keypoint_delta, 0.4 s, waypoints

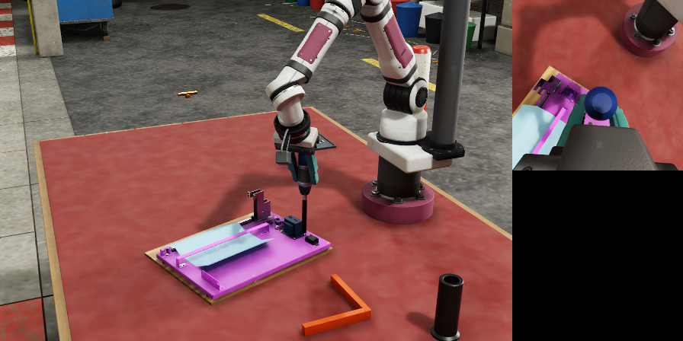R 95 537 1250, 19 88 43, 91 0 -41, 30. Camera 1456, -1 38 92, 100 2 0

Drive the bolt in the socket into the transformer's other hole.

R502500502526500488471500512
